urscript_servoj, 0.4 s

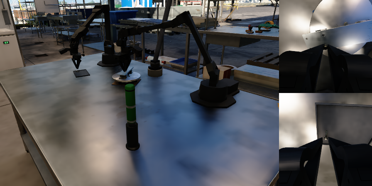R joints 7 -1 130 -4 46 19, 363 -441 37, 10 -3 -99, 17 98 -2, 12. L joints 66 30 71 0 80 -5, 259 19 96, -1 1 -100, -95 -32 1, 8. Camera 915 945 438, -58 -71 -40, -77 64 -3
servoj([0.1249, -0.0217, 2.2742, -0.0629, 0.7997, 0.3394]) # right
rq_move(207) # right
servoj([1.1537, 0.5223, 1.2438, 0.0049, 1.3884, -0.0904]) # left
rq_move(223) # left

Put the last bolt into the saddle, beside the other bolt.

servoj([0.1249, -0.0216, 2.2740, -0.0607, 0.8110, 0.0684]) # right
rq_move(208) # right
rq_move(255) # left
